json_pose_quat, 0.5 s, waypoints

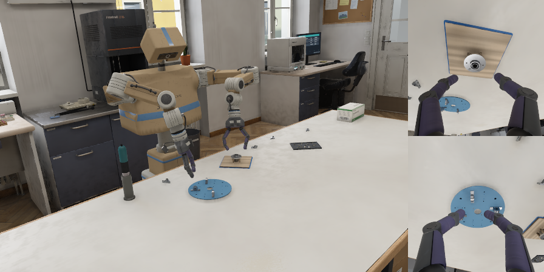R 527 -219 92, 17 18 -97, -69 72 2, 36, tips 0 -29 146, 0 23 147. L 442 119 80, 23 -20 -95, 66 75 0, 69, tips 0 43 146, 0 -43 146. Base. Camera 1538 -956 643, -74 60 -31, 64 77 -7
{"right": {"position": [0.527, -0.219, 0.092], "rotation": [0.112, -0.369, 0.921, 0.054], "gripper": 0.036, "thumb": [0.000, -0.029, 0.146], "index": [0.000, 0.023, 0.147]}, "left": {"position": [0.442, 0.119, 0.080], "rotation": [0.145, 0.348, 0.925, -0.056], "gripper": 0.069, "thumb": [0.000, 0.043, 0.146], "index": [0.000, -0.043, 0.146]}, "base": [0.000, 0.000, 0.000]}

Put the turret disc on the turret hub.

{"right": {"position": [0.534, -0.226, 0.063], "rotation": [0.121, -0.381, 0.915, 0.053], "gripper": 0.000, "thumb": [0.000, -0.016, 0.143], "index": [0.000, 0.009, 0.141]}, "left": {"rotation": [0.145, 0.347, 0.925, -0.056], "index": [0.000, -0.042, 0.146]}}
